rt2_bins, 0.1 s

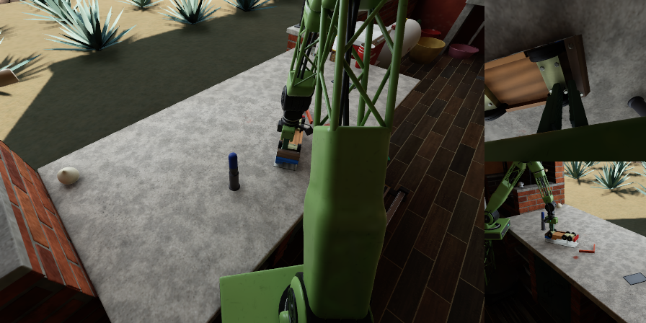R 652 -91 88, 1 1 -100, -92 40 0, 12. Base. Head -8 48. Camera 18 184 740, 66 -9 -74, -14 -99 0

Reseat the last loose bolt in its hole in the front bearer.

0 128 128 128 128 128 128 255 128 128 128 128 128
